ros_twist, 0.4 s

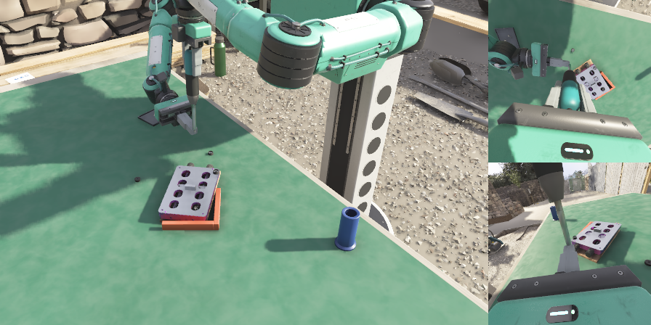R 476 -72 849, 0 99 -17, 100 0 0, 0. L 469 -61 1033, 6 1 -100, -1 100 1, 33. Base. Camera 975 887 1527, -46 -66 -59, -82 57 0

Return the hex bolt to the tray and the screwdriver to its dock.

right_twist: {linear: {x: 0.000, y: -0.001, z: -0.001}, angular: {x: 0.00, y: 0.00, z: 0.00}}
right_gripper: {position: 0.011}
left_twist: {linear: {x: 0.000, y: 0.000, z: 0.000}, angular: {x: 0.00, y: 0.00, z: 0.00}}
left_gripper: {position: 0.000}
cmd_vel: {linear: {x: 0.000, y: 0.000}, angular: {z: 0.000}}
